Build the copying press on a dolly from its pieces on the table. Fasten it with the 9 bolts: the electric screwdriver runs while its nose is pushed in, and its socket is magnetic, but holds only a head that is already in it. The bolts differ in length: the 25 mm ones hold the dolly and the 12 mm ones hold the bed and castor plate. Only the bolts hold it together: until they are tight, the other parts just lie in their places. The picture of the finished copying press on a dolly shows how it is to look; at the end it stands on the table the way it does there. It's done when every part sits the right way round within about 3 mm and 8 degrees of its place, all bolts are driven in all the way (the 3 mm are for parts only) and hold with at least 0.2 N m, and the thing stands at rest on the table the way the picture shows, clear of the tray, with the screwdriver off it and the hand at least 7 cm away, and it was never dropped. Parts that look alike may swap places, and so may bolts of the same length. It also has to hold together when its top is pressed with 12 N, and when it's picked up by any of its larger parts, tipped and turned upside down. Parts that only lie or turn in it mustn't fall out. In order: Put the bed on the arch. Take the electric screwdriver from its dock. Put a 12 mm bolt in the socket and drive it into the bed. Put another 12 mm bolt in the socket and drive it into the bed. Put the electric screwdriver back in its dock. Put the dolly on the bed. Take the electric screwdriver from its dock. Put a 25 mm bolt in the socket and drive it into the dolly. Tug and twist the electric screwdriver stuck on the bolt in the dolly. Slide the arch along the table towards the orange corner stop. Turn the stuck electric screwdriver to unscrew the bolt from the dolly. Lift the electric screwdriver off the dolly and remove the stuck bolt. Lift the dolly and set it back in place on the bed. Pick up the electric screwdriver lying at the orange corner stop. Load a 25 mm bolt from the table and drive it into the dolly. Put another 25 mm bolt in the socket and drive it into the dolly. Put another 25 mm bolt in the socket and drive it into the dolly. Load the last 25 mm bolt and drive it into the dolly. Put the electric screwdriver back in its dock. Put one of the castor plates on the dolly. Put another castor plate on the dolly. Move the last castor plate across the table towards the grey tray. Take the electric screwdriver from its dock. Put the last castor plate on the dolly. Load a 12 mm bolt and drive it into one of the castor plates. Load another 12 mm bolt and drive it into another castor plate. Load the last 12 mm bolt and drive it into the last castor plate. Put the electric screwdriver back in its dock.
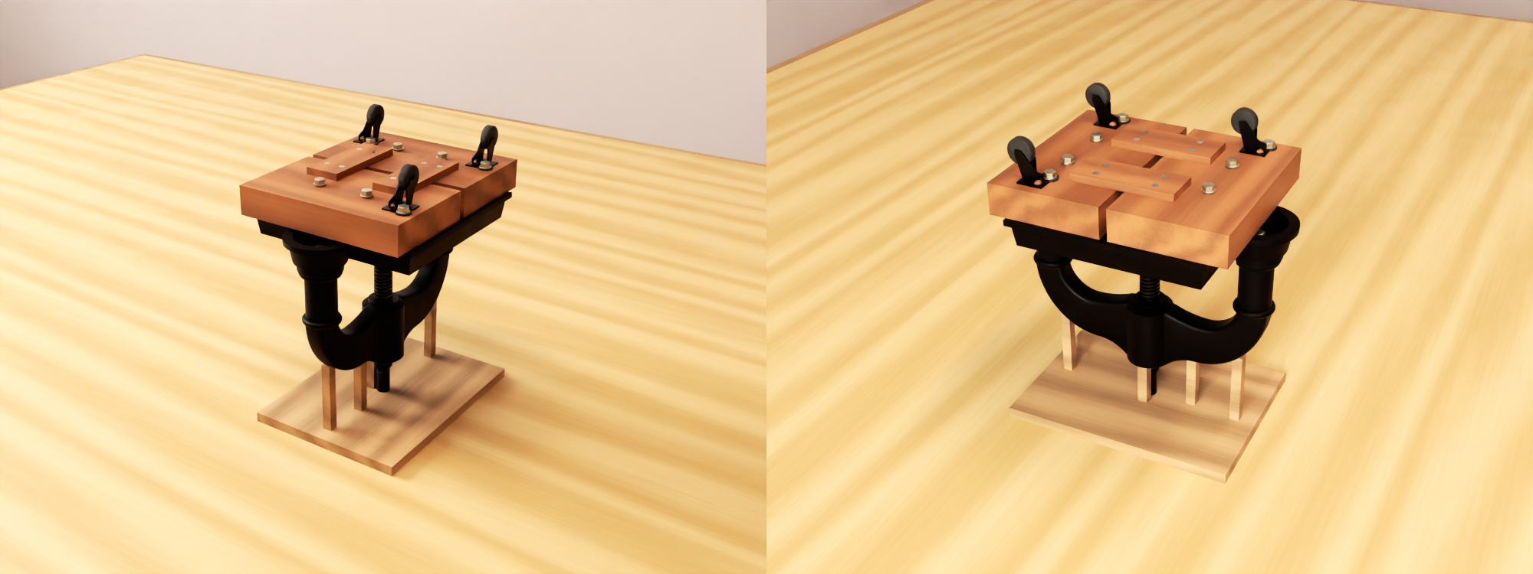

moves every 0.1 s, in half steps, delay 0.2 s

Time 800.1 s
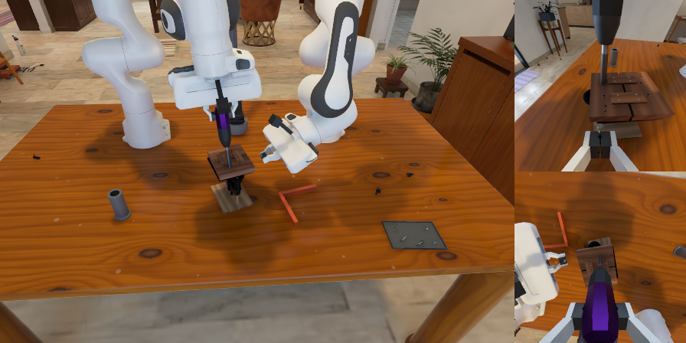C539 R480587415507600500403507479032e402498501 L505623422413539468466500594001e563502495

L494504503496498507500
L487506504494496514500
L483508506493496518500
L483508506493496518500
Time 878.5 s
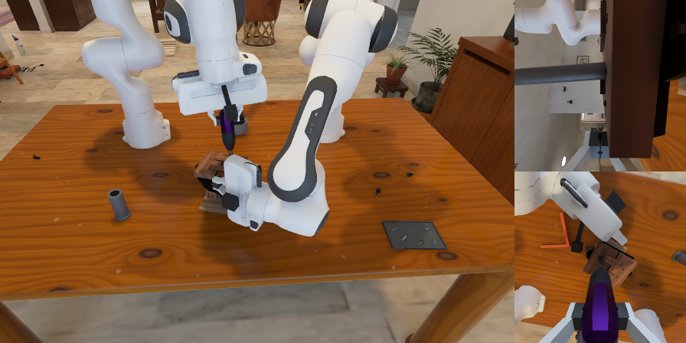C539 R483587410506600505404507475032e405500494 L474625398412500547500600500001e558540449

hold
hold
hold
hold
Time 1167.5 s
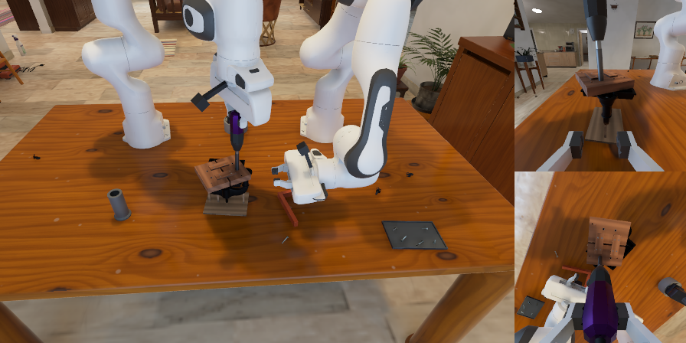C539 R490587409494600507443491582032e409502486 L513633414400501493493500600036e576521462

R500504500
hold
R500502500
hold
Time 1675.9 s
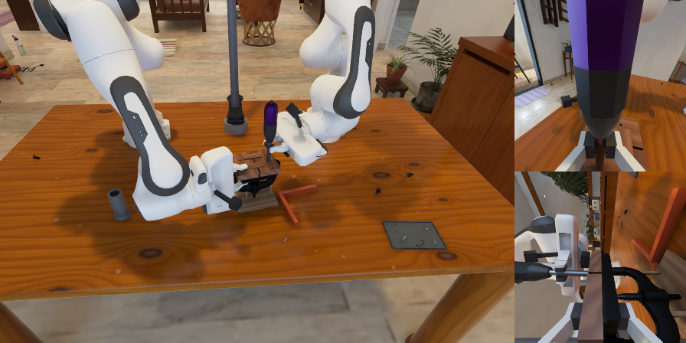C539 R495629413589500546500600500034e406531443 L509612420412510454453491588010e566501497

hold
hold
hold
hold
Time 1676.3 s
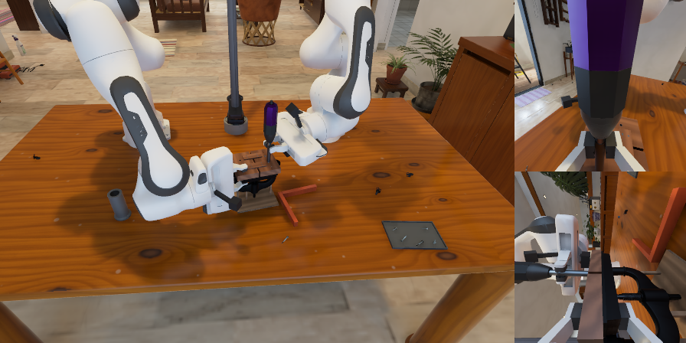C539 R495629413589500546500600500034e406531443 L509612420412509453453491588010e566501497

hold
hold
hold
hold
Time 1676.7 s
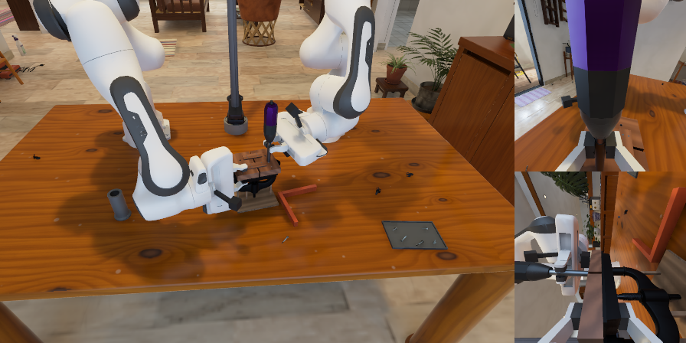C539 R495629413589500546500600500034e406531443 L509612420412509453452491588010e566501497

hold
hold
hold
hold
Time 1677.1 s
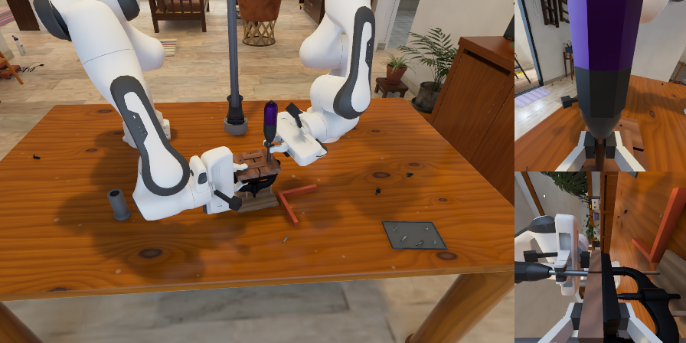C539 R495629413589500546500600500034e406531443 L509612420412509454453491588010e566501497

hold
hold
hold
hold
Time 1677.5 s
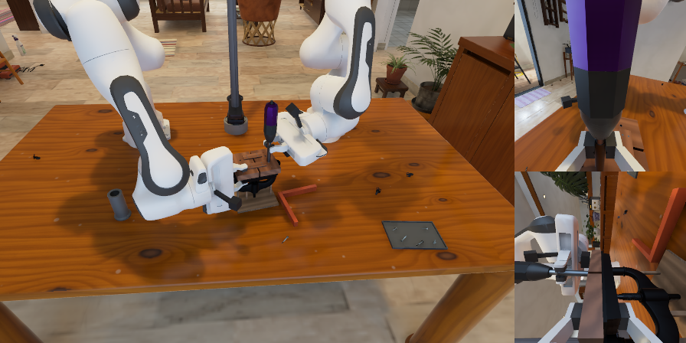C539 R495629413589501546499600500033e406531443 L509612420412509454453491588010e567501496

hold
hold
hold
hold
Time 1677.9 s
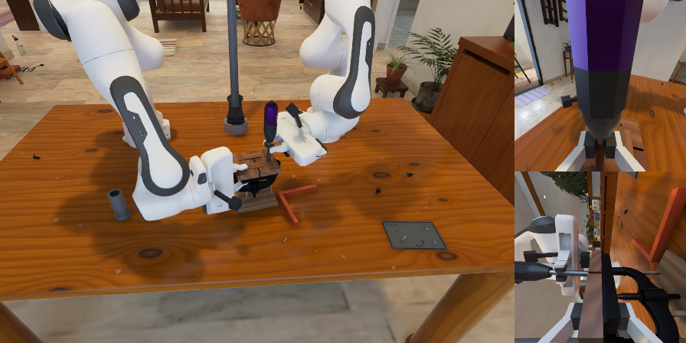C539 R495629413589501546500600500034e406531443 L509612420412510454453491588010e566501497

hold
hold
L496498499499498501520
hold
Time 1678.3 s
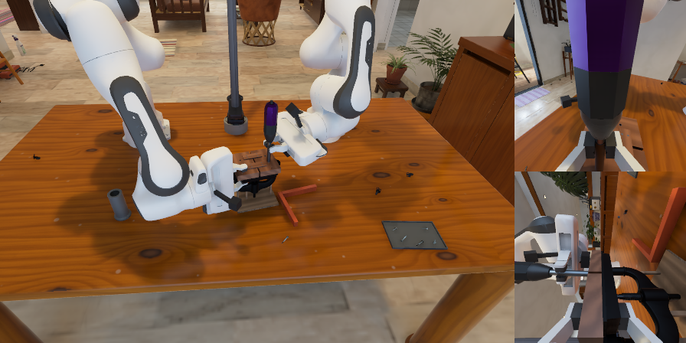C539 R495629413589500546500600500034e406531443 L509612420412509454453492588010e566501497

hold
hold
hold
L500500500
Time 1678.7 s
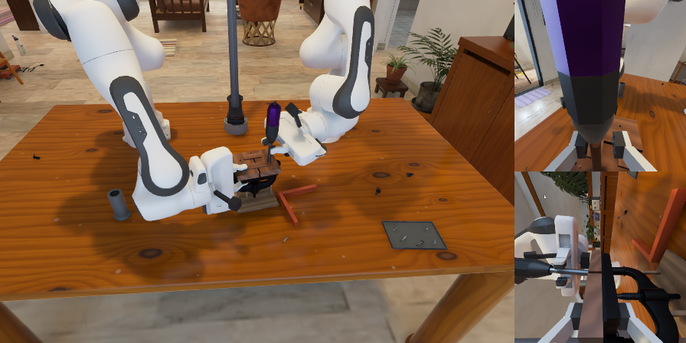C539 R495629412589500546500600500034e406531443 L508611420412509454453492588030e566501497

hold
L500500500499510501500
L499500501500522503500
L499500501500534503500
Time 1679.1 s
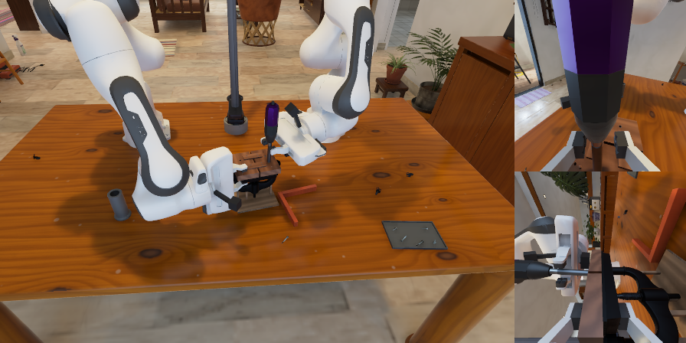C539 R495629412589500546500600500033e406531443 L508611420410508456456492589030e567501496

L497500503500546503500
L500500503499552504500
L500500503499554504500
L499500504497554503500
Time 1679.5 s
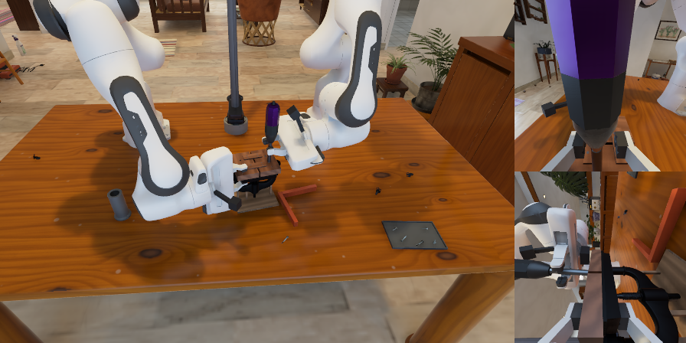C539 R495629412589500546500600500034e406531443 L507611420402507481480491598030e569503490

L501500504499554501500
L501500504500554503500
L501500504500554503500
L501500504499554504500
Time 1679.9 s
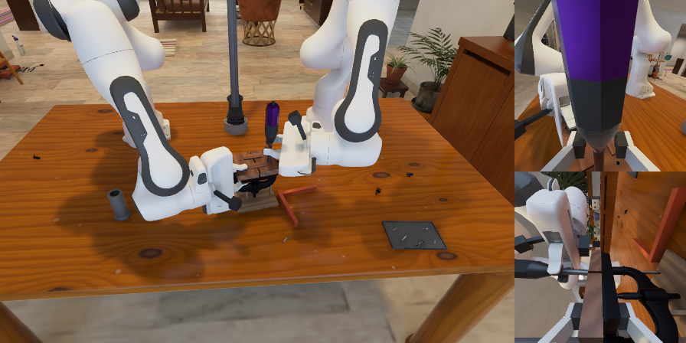C539 R495629412589500546500600500033e406531443 L507611421402505520520492598030e573509478

L500500503499554504500
L500502503500554503500
L501500504500554503500
L503500503500554503500
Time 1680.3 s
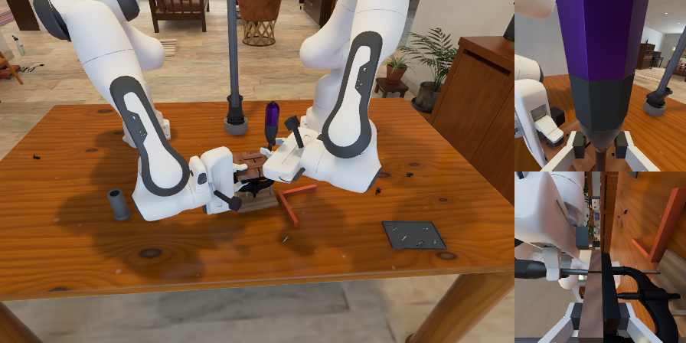C539 R495629412589500546500600500033e406531443 L508611422418503557557493582030e574517466

L503500503500554503500
L501500501500544503500
L499500501500532503500
L499500501501520501500
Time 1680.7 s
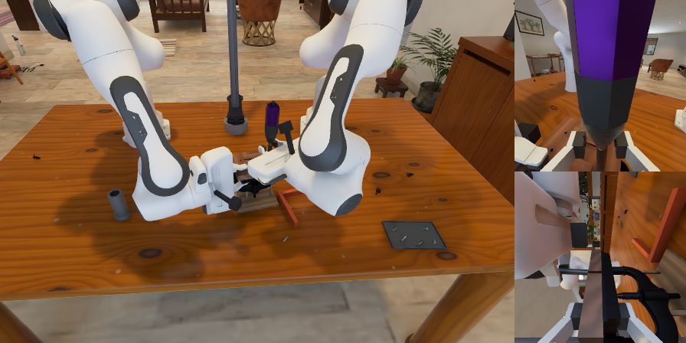C539 R495629412589500546500600500033e406531443 L509611422446502584584494554030e572528456

L499500501501508501470
hold
hold
hold
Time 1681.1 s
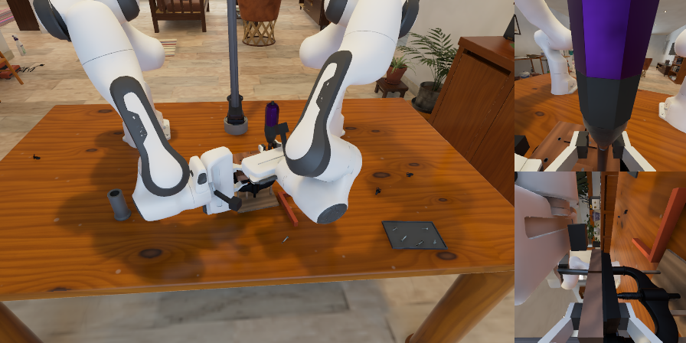C539 R495629412589500546500600500033e406531443 L509611423456501590590495544011e569533452

hold
L497500497499494501500
L497498497497486500500
L497498494497476500500
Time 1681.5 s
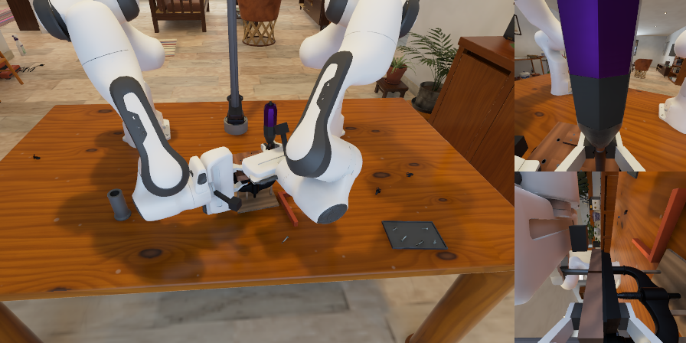C539 R495629412589500546500600500033e406531442 L509611423456500590590494544011e570533452

L496500496499470501500
L499500493499464501500
L500500494497464500500
L500500494497466500500
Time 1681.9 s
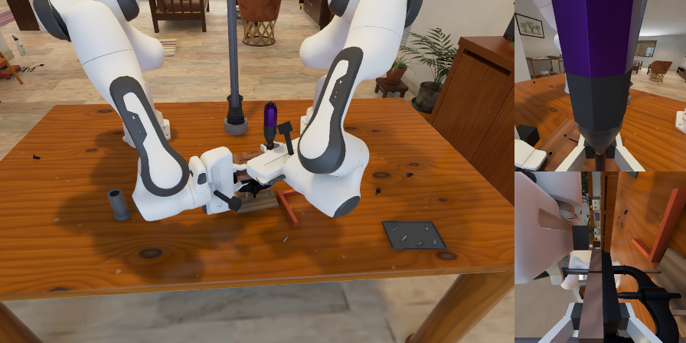C539 R495629412589500546500600500033e406531442 L508611423440500580580494560010e572529455

L499498496497466500500
L500498494497462500500
L501498493499464499500
L501498493497466497500
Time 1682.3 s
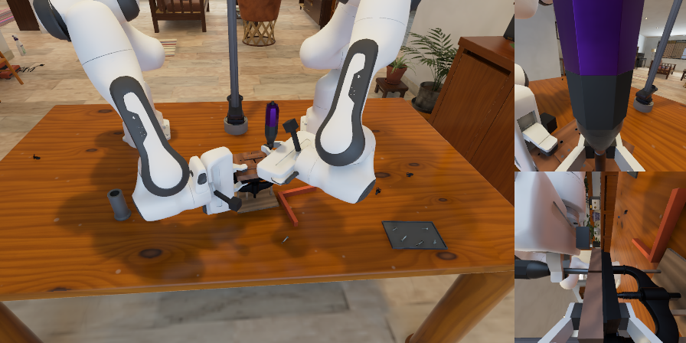C539 R495629412589500546500600500033e406531443 L508611422419500558558495581010e575520463

L501500493496464499500
L503500494497462500500
L504500496499466499500
L504498496499464499500
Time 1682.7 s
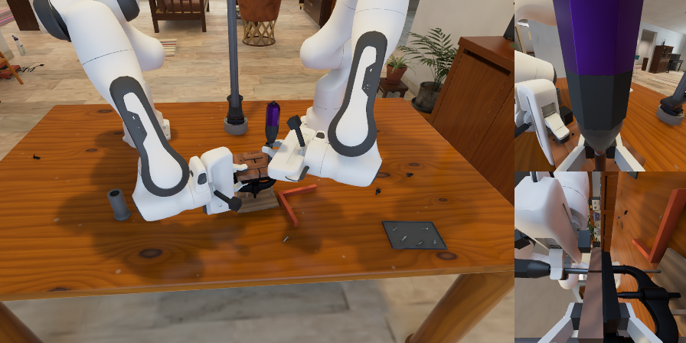C539 R495629412589500546500600500034e406531442 L507611421407500538538495593010e575515468

L503498497499464499500
L503498497499462499500
L503498497500464497500
L503498497501464499500
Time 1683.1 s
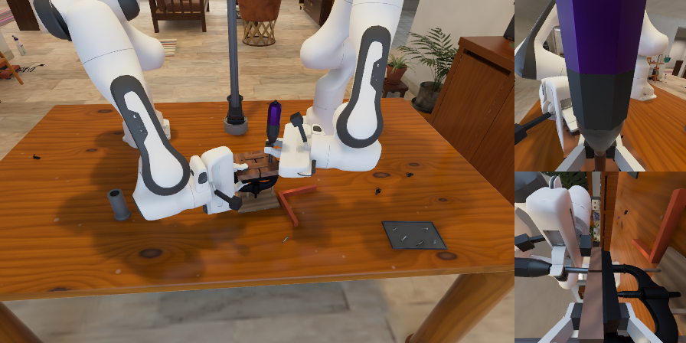C539 R495629412589501546500600499033e406531443 L507611420401500512512495599010e575511475

L504498499501462499500
L504498499500460497500
L504498501501464499500
L503500500501464499500
